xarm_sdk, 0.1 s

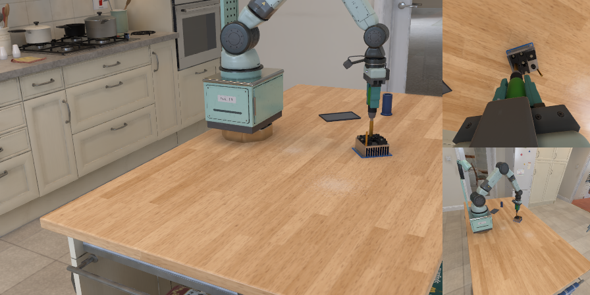R 469 38 167, 0 0 -100, 53 -85 0, 35. Camera 955 -1665 642, -51 79 -34, 85 53 -4
arm.set_servo_cartesian([468.6, 38.0, 167.0, -180.0, 0.1, 31.7])
arm.set_gripper_position(313)

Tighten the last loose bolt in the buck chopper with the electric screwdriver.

arm.set_servo_cartesian([468.2, 37.1, 162.5, -179.9, 0.1, 31.7])
arm.set_gripper_position(223)
